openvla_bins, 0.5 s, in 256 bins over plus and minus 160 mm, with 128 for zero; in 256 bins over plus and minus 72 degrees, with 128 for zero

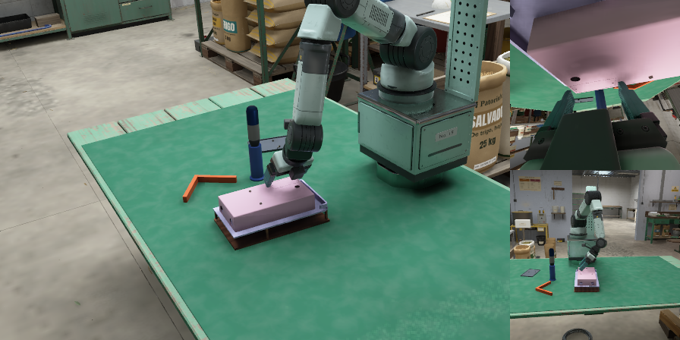R 77 18 1577, -18 43 88, -92 24 -30, 84. Camera 854, -8 -88 -46

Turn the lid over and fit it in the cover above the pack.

129 126 128 128 128 128 118
